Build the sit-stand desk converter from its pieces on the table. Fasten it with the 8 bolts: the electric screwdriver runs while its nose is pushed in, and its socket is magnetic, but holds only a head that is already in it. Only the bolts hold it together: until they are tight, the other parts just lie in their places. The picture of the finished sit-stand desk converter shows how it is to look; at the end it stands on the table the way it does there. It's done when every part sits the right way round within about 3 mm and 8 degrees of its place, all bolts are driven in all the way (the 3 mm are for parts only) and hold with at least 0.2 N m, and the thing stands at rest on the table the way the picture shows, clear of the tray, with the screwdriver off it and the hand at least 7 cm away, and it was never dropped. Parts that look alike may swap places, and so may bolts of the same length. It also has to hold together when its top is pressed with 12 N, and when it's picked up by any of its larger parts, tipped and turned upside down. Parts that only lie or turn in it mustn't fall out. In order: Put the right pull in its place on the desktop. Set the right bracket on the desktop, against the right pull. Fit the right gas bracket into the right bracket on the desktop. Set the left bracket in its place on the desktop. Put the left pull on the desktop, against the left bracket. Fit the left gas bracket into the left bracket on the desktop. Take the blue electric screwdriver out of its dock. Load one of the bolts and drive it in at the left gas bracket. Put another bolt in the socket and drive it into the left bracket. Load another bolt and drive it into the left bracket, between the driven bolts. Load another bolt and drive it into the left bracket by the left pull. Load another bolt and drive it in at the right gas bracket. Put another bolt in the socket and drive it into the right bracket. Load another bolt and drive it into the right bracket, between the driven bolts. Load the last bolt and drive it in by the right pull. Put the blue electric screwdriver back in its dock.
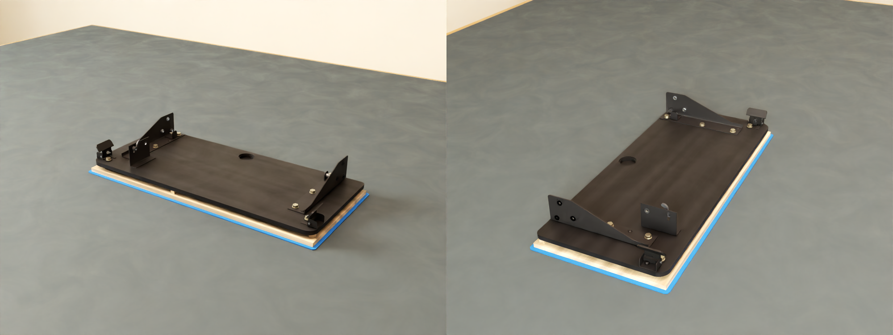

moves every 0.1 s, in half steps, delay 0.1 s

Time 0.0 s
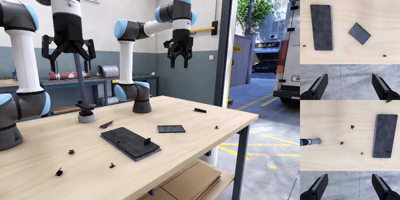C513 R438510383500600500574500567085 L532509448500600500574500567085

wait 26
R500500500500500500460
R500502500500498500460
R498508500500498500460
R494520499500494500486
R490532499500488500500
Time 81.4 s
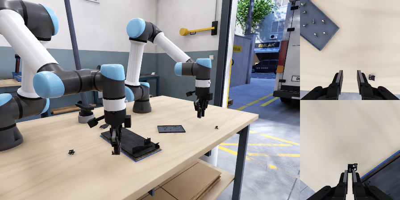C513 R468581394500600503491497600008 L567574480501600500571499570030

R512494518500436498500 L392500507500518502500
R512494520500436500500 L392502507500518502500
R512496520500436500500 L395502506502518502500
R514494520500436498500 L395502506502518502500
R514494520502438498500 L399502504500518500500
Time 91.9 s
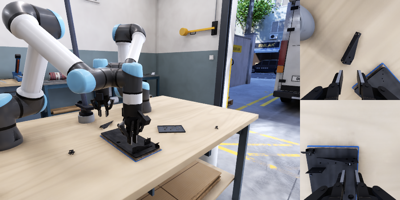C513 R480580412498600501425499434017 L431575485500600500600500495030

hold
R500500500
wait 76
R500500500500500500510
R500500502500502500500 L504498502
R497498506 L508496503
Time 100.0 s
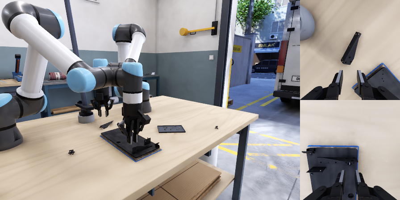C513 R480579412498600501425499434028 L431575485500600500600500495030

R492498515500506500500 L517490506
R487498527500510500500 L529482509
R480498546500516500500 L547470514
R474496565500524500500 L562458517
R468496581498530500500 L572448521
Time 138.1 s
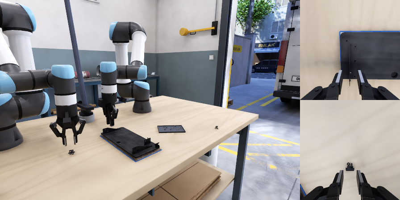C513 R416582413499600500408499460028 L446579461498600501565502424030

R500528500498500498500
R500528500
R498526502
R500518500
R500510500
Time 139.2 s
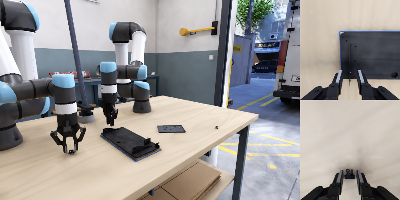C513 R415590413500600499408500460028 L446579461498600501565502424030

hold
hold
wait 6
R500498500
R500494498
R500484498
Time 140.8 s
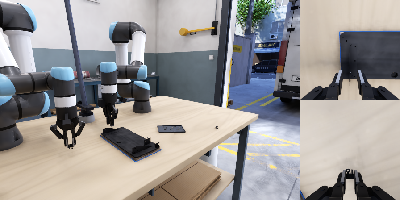C513 R416583413501600499408500460016 L446579461498600501565502424030

R500490500
hold
hold
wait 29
R502498502500502500500 L500498500500500500507
R504498504500504498500 L504496500502502502500
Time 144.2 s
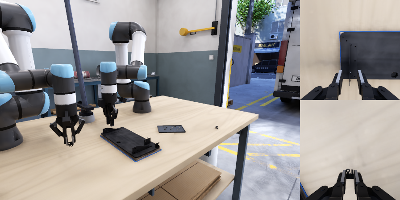C513 R416581413500600499408500460016 L446579461498600501565502424030

R511494507499508494500 L512492501501506506500
R523490513497514488500 L526486503503510510500
R536486520498524480500 L542474503504514517500
R549482530500534470500 L560460505505520525500
R562480538502540464500 L574450505502524532500
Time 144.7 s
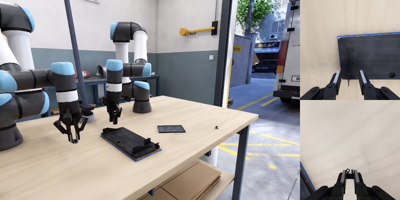C513 R421579415509600497405508471016 L452575461491600503559508420037

R573480543505544458500 L582446506498526536500
R577480543509546455500 L586446506492526537500
R577476545516544452500 L588446504485524539500
R579472548522542450500 L590446505477522538500
R577468547526536451500 L586450506470518535500
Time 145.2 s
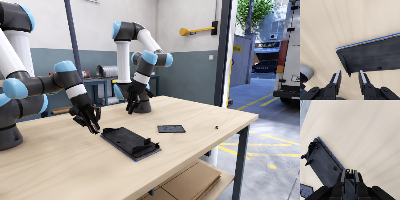C513 R440573427543590492411544512016 L474561463460591503534518408037

R579468546530532451500 L584450506464514532500
R584470542536530452500 L588446504458510529500
R582472542540526452500 L582448502455506525500
R577472543546520453500 L570458500455504519500
R577470545550516456500 L553470498462500514500
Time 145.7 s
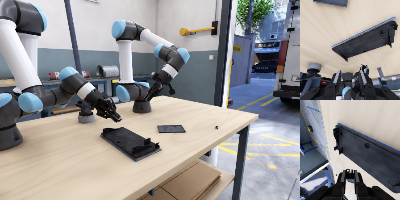C513 R462564439575566496446565553016 L496546464436573479521490403037

R579470546549510458500 L529484495473500509500
R577472545551506458500 L513498493481500506500
R567474544551502462500 L499506494490500503500
R556478539544500469500 L493508493
R545484529535498476500 L495506495
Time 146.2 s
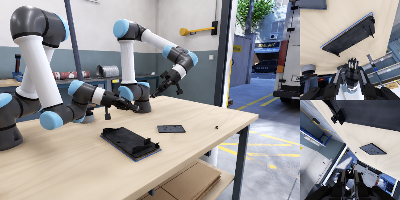C513 R482556451594533511474547584016 L504543463430561463522469408037

R532490520524496483500 L496502498
R519494510515496490500
R509498505
R504500500502500498500
hold
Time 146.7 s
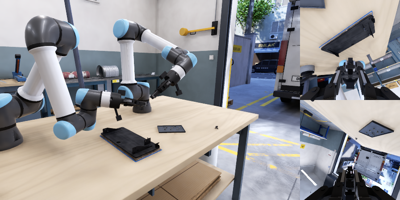C513 R490553456597517518478532592016 L503543463430561463522468408037

hold
R500500500
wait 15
L498504500
L496506498
L491510495
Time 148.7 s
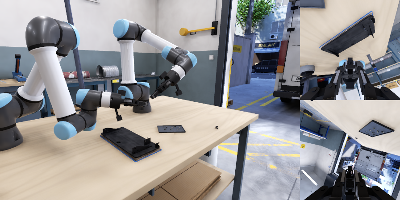C513 R490553456597517517478532592016 L503544463430561463522468408037

L483514492500498498500
L479516489
L481514490
L483514492
L487510492
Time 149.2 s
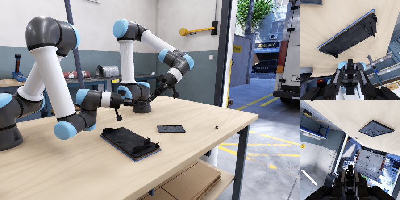C513 R490553456597517517478532592016 L498547460431562462522469408037

L493506495
hold
hold
L500500500500500500463
hold
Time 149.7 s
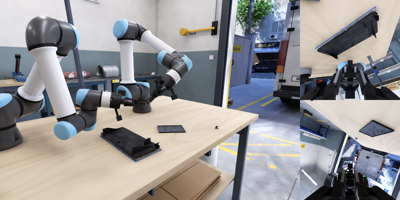C513 R490553456597517518478532592016 L496549459431562462522468408037

hold
hold
hold
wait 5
R500500500500500500515
R500500500500500500508
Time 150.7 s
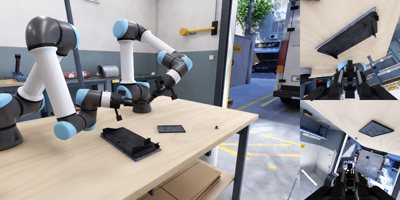C513 R490553456597517518478532592016 L497549459431562462522468408024

hold
hold
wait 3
R498500500
R494500497
R486498496
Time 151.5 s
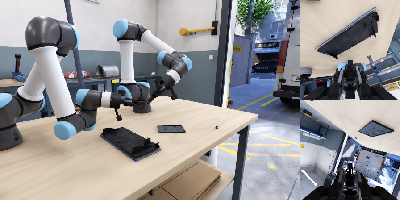C513 R489553456597517518478532592024 L496549459431562462522469408024

R476494495
R470492496
R470494496
R476496497
R484498496
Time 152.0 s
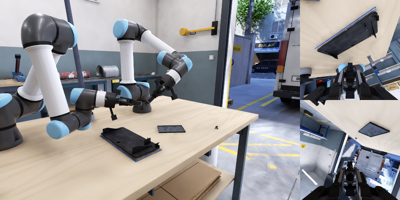C513 R483551455597517518478532592024 L497549459431562462522468408024

hold
hold
hold
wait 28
R498500500
L498502500500502498500
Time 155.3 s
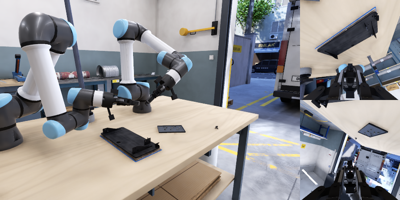C513 R481551454597517518478532592024 L496549459431562462522468408024

R494498499 L492508503501506492500
R484496496 L481514510500514484500
R475494489 L468520516501520476500
R466490480 L451530522502528468500
R457486469 L441538525501536460500
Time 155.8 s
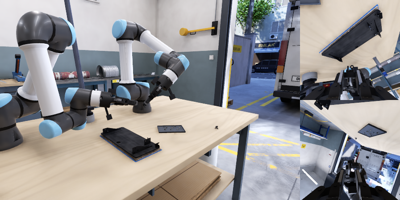C513 R478551453597517518478532592024 L492552461435569469510467406024

R447482457 L434538528499540454500
R442478447 L432536530500540452500
R446478443 L432536530500540450500
R454482446 L434538528500542450500
R463488455 L436540527500542452500
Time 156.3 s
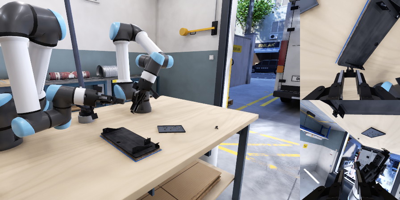C513 R464546441597517517478532592024 L475562469462592489463474411024

R475492469 L441542525499538456500
R486494482 L445542524499534460500
R495498491 L455538519500528468500
L468538516501520478500
L480538514500514486500
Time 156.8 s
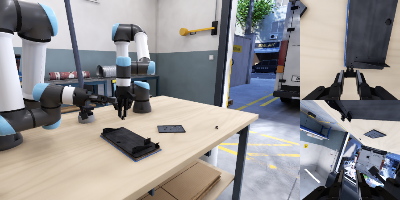C513 R458543434597517518478532592024 L460573475498600496428496430024

R500500500 L489538509
L496534502500502498500
L500526500
L500518500
L500510500
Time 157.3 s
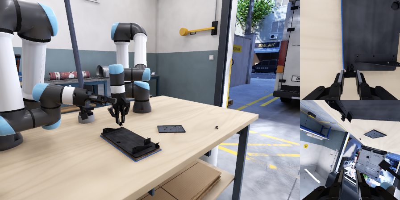C513 R458543434597517518478532592024 L457583477505600496424502435024

hold
L498502500
L498500500
L500500500
hold
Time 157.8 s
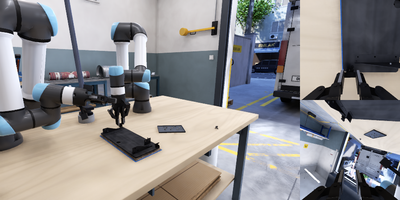C513 R458543434597517518478532592024 L457584477505600496424501435024

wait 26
L500502502
hold
L500502500
L500504500
hold
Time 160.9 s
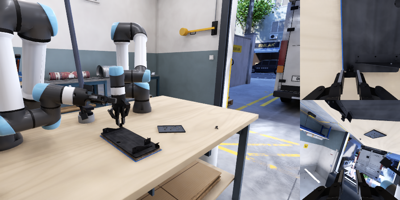C513 R458543434597517518478532592024 L457585477505600496424501435024

L500502498
hold
hold
L500500502
hold
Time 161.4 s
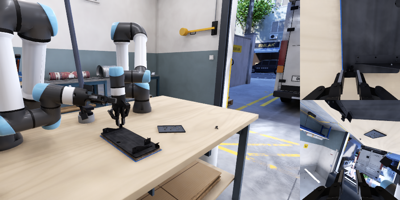C513 R458543434597517518478532592024 L457585477505600496424501435024

L500500500
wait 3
L500502500
L500504500
hold
hold
